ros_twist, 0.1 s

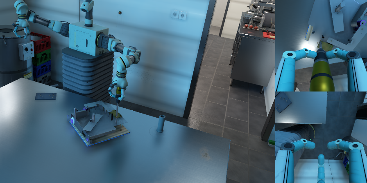R 356 -369 348, 0 0 -100, -34 -94 0, 36, tips 0 -26 133, 23 13 133, -22 13 133. L 483 610 223, 2 -3 -100, 47 -88 4, 28, tips 0 21 132, 19 -10 132, -20 -11 133. Base. Camera 1734 1353 1025, -80 -39 -46, -49 86 11

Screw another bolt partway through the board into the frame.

right_twist: {linear: {x: 0.000, y: 0.000, z: 0.000}, angular: {x: 0.00, y: 0.00, z: 0.00}}
right_gripper: {position: 0.036}
right_thumb: {thumb_x: 0.000, thumb_y: 0.000, thumb_z: 0.000}
right_index: {index_x: 0.000, index_y: 0.000, index_z: 0.000}
right_middle: {middle_x: 0.000, middle_y: 0.000, middle_z: 0.000}
left_twist: {linear: {x: -0.001, y: 0.000, z: -0.015}, angular: {x: 0.00, y: 0.00, z: 0.00}}
left_gripper: {position: 0.013}
left_thumb: {thumb_x: 0.000, thumb_y: 0.000, thumb_z: 0.000}
left_index: {index_x: 0.000, index_y: 0.000, index_z: 0.000}
left_middle: {middle_x: 0.000, middle_y: 0.000, middle_z: 0.000}
cmd_vel: {linear: {x: 0.000, y: 0.000}, angular: {z: 0.00}}
